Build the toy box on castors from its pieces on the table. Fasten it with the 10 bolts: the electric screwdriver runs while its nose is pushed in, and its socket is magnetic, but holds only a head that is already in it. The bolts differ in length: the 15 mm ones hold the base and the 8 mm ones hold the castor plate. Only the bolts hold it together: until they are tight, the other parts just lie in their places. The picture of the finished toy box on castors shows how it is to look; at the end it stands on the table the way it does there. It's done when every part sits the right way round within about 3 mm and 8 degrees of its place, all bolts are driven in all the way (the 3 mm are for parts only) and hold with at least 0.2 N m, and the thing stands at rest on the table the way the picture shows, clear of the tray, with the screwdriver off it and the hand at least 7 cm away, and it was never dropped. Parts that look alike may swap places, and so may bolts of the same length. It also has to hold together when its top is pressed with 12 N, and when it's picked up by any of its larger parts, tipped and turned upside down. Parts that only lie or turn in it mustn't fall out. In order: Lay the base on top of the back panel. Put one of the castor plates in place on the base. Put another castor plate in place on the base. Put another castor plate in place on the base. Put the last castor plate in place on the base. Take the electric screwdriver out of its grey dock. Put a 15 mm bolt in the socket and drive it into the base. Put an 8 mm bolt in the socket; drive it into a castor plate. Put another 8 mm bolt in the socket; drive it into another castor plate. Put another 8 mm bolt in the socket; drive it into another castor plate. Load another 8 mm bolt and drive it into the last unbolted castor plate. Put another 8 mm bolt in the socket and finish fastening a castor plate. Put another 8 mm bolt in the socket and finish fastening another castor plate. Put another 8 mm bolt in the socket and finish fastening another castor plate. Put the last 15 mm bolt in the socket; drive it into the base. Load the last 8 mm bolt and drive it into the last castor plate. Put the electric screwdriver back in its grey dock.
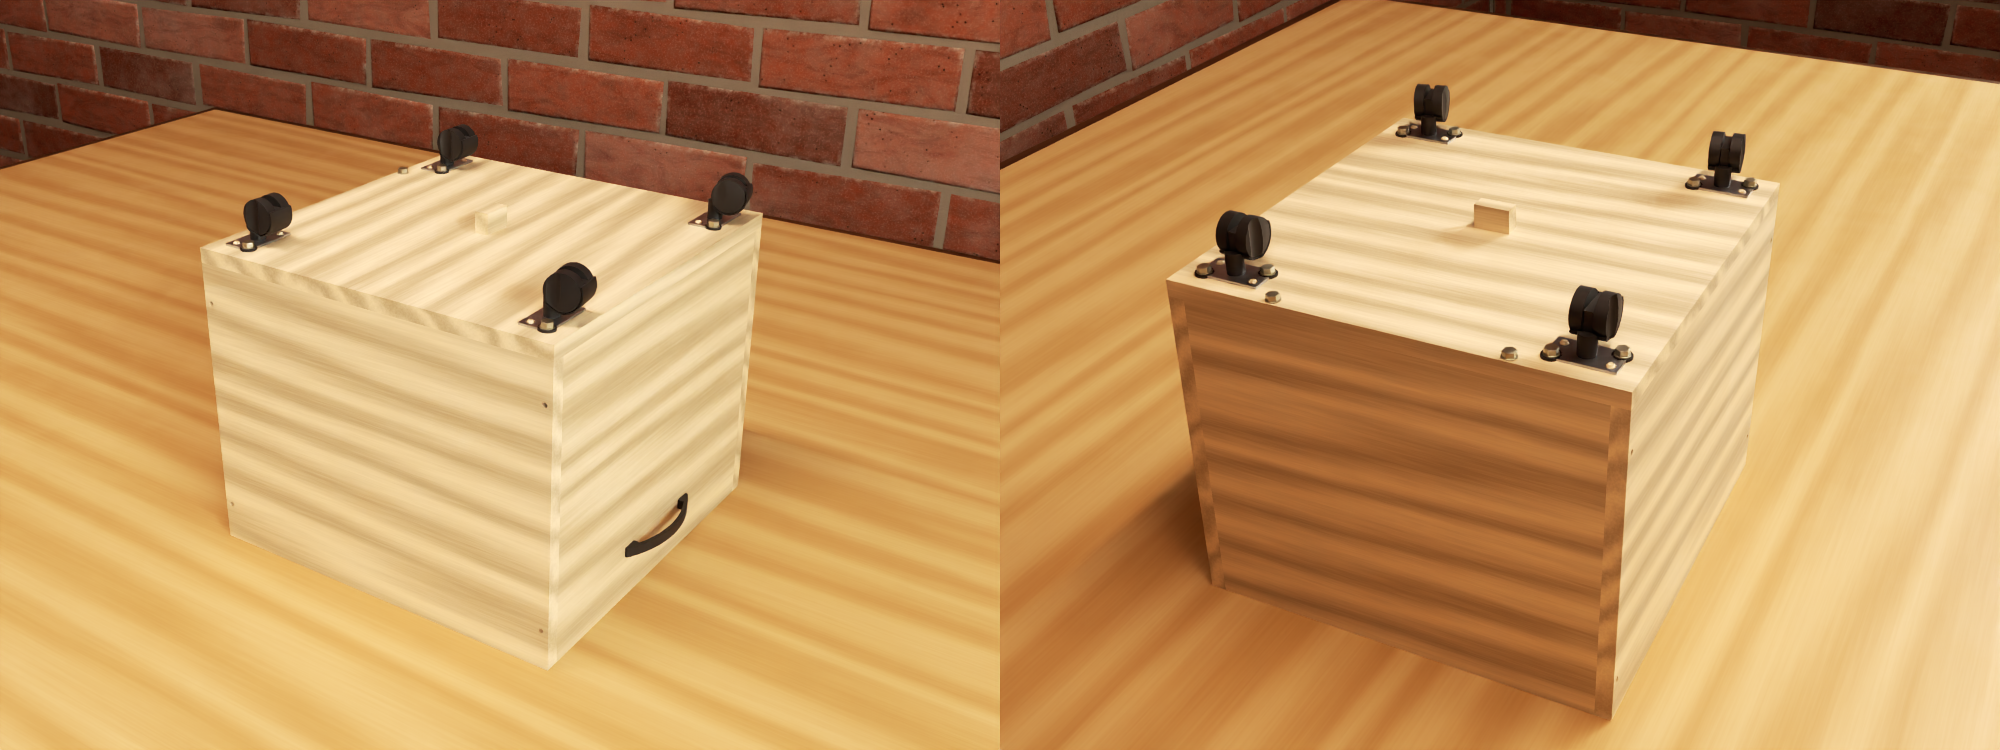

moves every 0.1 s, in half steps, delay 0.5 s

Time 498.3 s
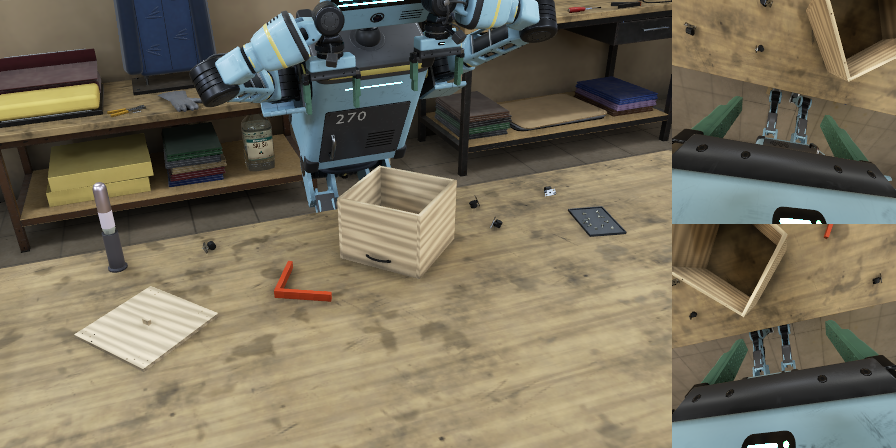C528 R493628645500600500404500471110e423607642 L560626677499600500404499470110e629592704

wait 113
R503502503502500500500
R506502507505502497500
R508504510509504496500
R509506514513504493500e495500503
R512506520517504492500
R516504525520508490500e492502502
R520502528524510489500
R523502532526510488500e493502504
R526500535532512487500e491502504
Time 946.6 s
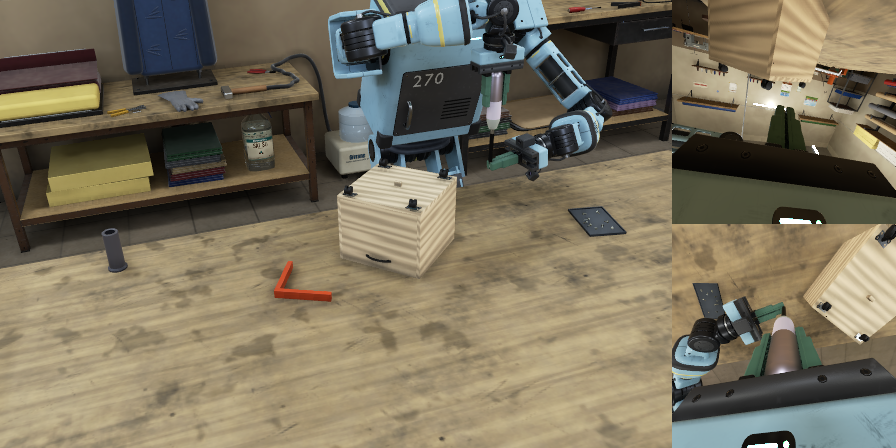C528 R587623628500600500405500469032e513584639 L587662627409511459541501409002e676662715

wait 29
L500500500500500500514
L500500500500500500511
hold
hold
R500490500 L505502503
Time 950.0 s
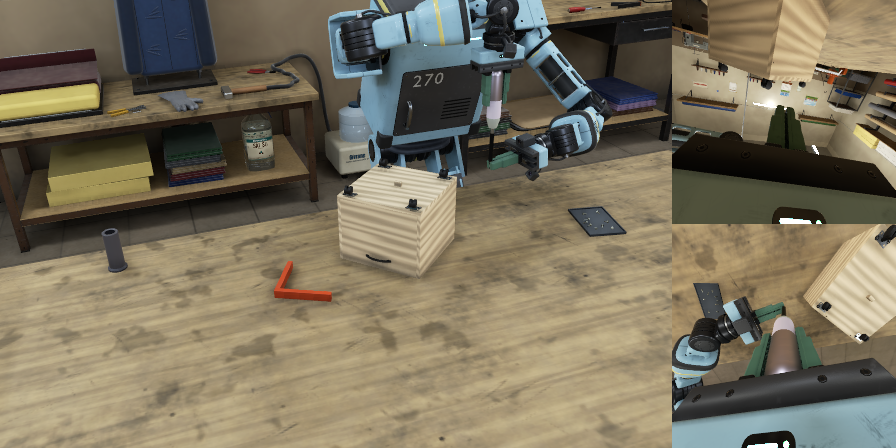C528 R587623628500600500405500469032e513584639 L587662627409510459541501409002e676662715

R500478500 L518504508
R494468501 L536510515501500494500
R479464507 L551524520504500481500
R457468509e458482505 L564540521509502465500
R427480511e428480507 L577552525512504452500
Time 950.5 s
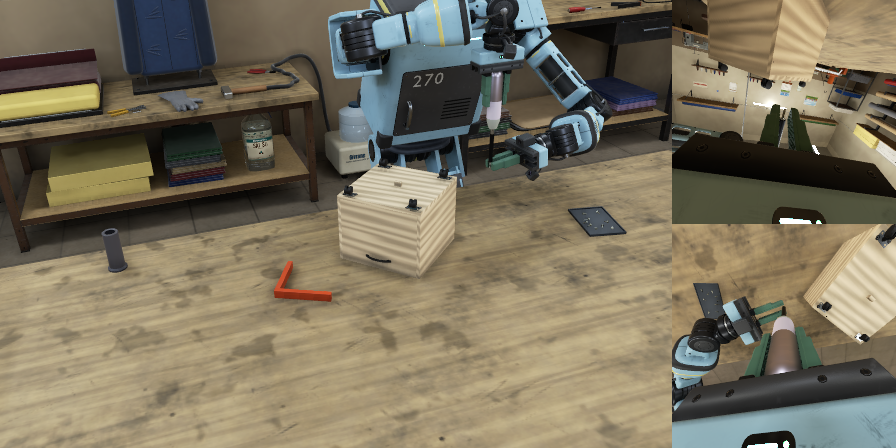C528 R587623628500600500405500469032e513584639 L587662627409510459541501409013e677662716

R405494514e402480512 L587558524513504446500e561432508
R397506516 L592562530515504446500
R405510516 L594558531517506445500
R425518512e424512516 L598548530515506446500
R448538507 L597556535517508445497
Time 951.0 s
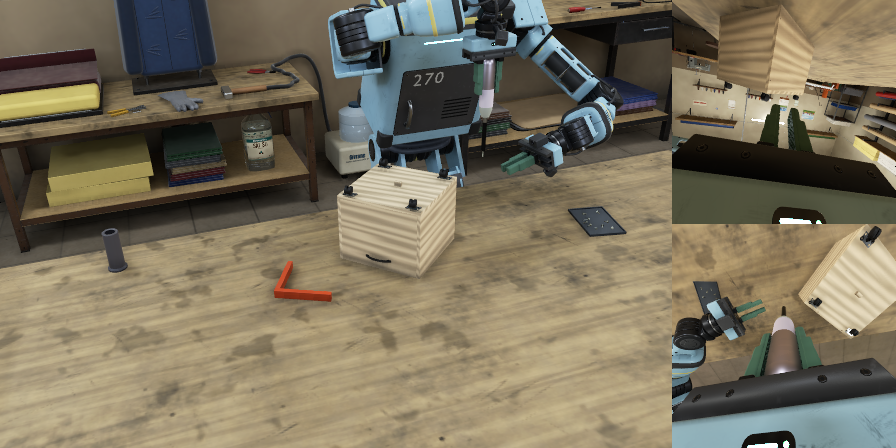C528 R578615629500600499405500469032e504580640 L602669632414533461540496408013e688652720

R478540503 L595554533517508445500
R497534503 L593556535519508445500
R503520503 L597552533519508447500
R502512502 L596550531519510447500
R500506500 L590546530520510449500
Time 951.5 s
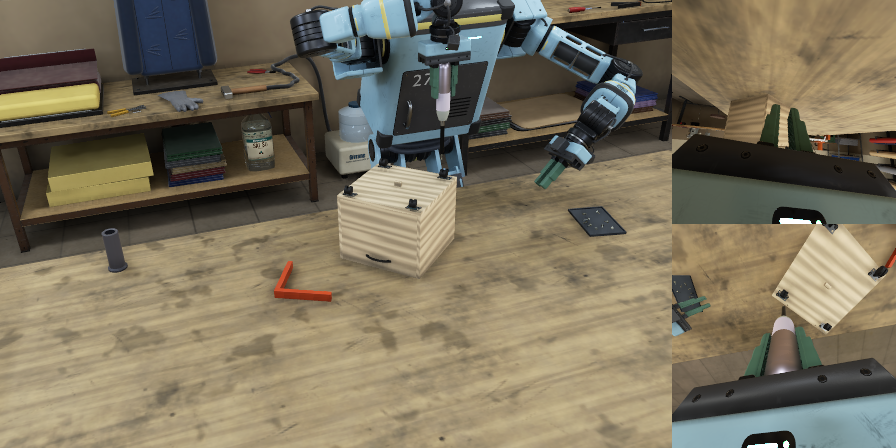C528 R556621633500600499405500469032e481582644 L628685641441576473531491405010e698638723

R500502500 L575540527519508455500e498490480
R500500502 L553540517514506468500
R500500502 L530538508508504482500
L513524501
R500500500 L502516502502502498500
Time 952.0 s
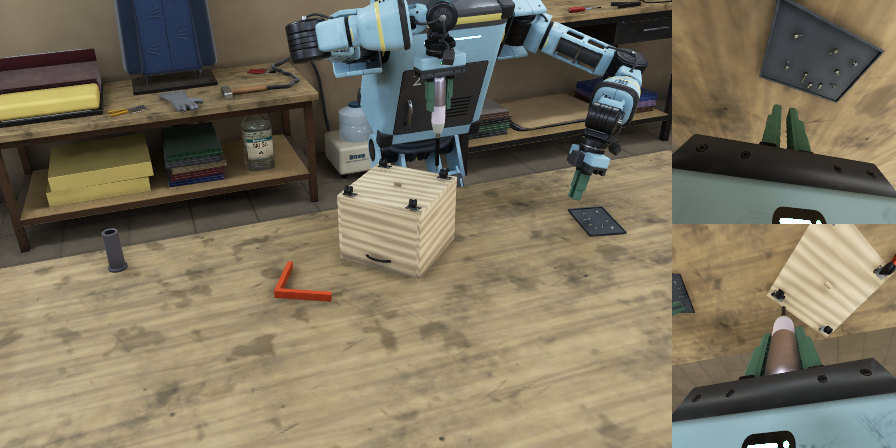C528 R556627633500600500405500469032e480586644 L654699650484598492520496402010e699633721

L498508500
L498504500
L498502500
L498502500
hold
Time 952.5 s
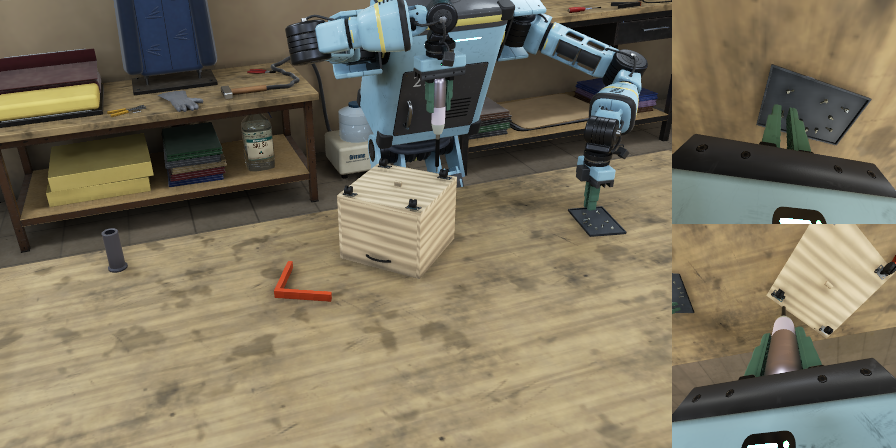C528 R556628633500600500405500469032e480586643 L662707652500600500516500401010e698634718

hold
hold
hold
hold
hold
hold
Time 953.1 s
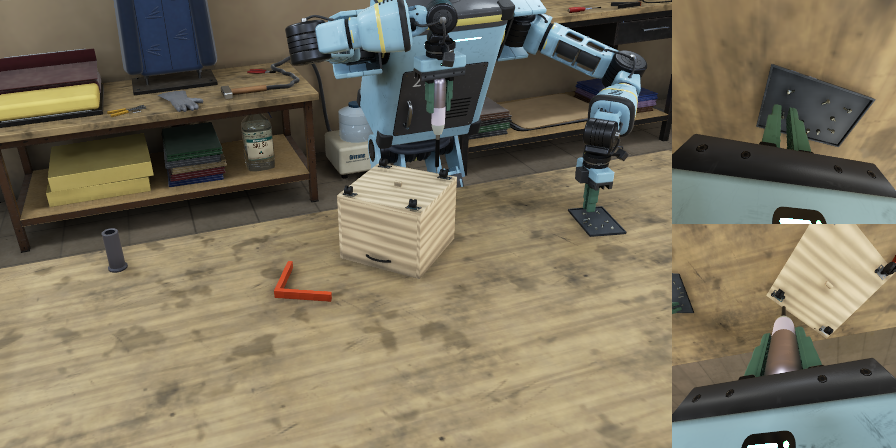C528 R556628633500600500405500469032e480586643 L661708652500600500516500401010e698634718

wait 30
R500500500
hold
R500500500
hold
R500500500e498494502
R500502500
hold
R498504500
R500500500
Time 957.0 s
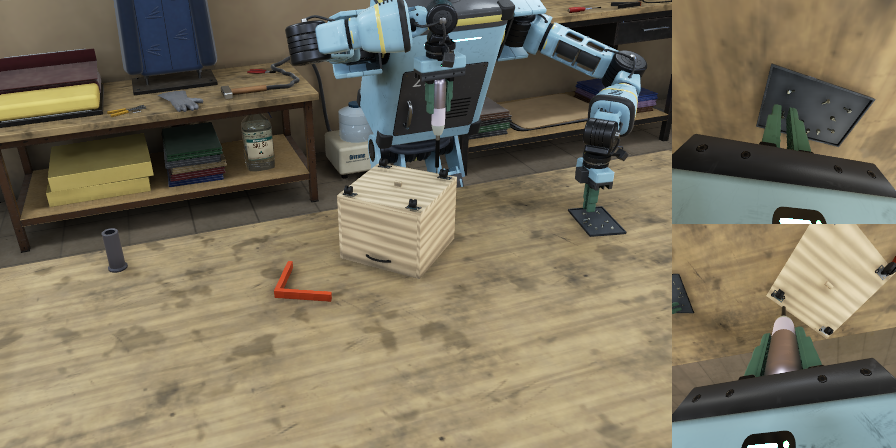C528 R556628633500600500405500469032e480587643 L661708652500600500516500401010e698634718

R500500502
R500502502
hold
hold
hold
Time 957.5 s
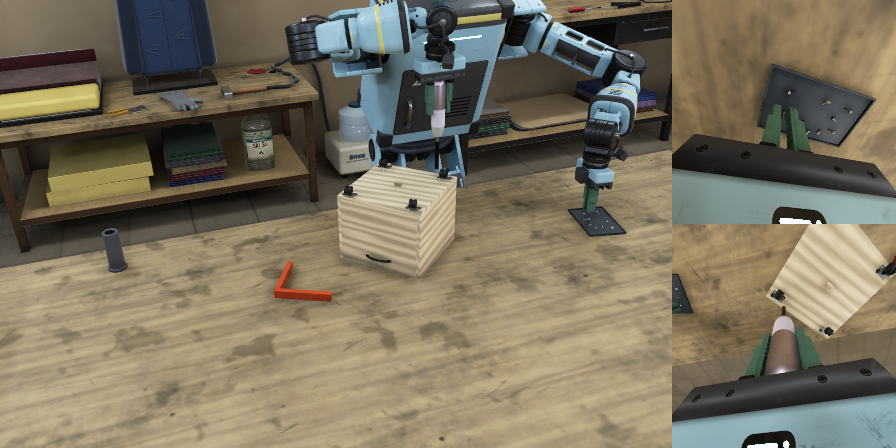C528 R556629633500600500405500469032e480586643 L661708652500600500516500401010e697634718

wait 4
R502502502
R503500503
hold
R501500504
R499500504
R497502505
R497500505
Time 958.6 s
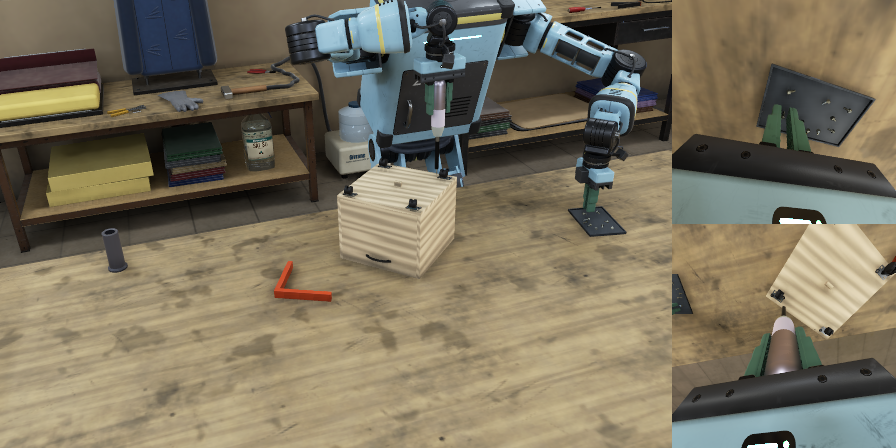C528 R556629633499600499405499469032e480586643 L661708652500600500516500401010e697634718

R497500505
R498500500
R499500496
R501500494
R501500494
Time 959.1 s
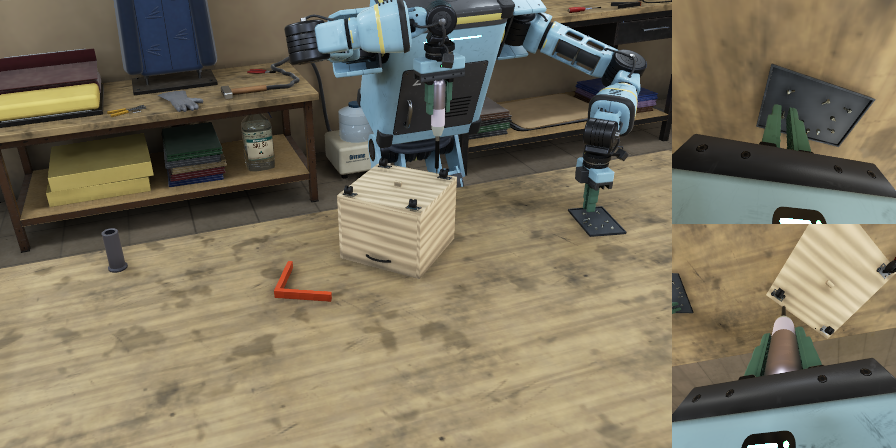C528 R556629634500600499405500469032e480586644 L661708652500600500516500401010e697634718

R503500495
hold
R502502502
R501500504
R499500504
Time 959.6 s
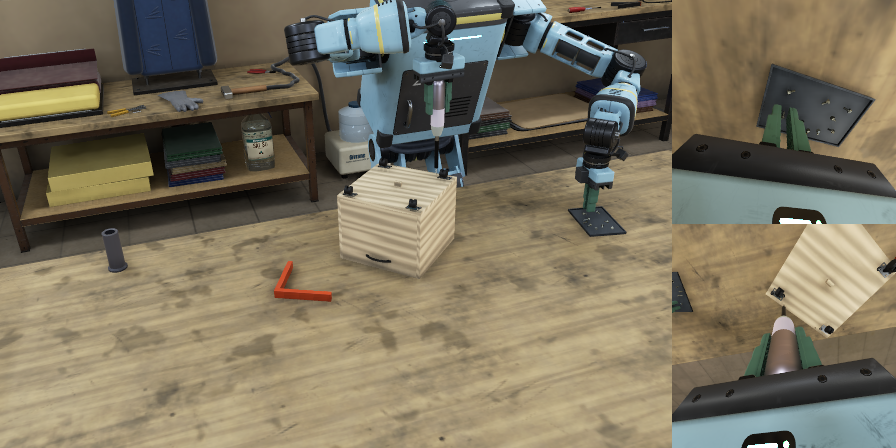C528 R555629634500600500405500469032e480586643 L661708652500600500516500401010e697634718

R498500502
R500500500
hold
hold
hold
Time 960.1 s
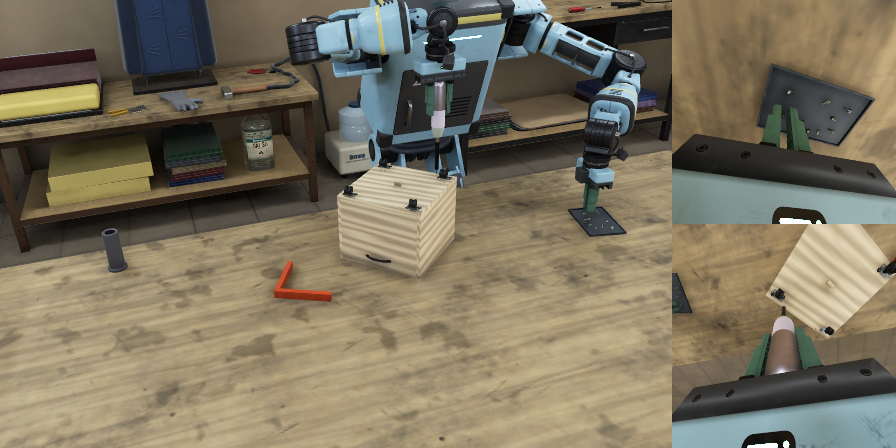C528 R556630634500600499405500469032e480587643 L661708652500600500516500401010e697634718

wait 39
R500500502
R500502500 L500502500
R500504500 L500504500
R500506502 L500506500
R500506502 L500506500
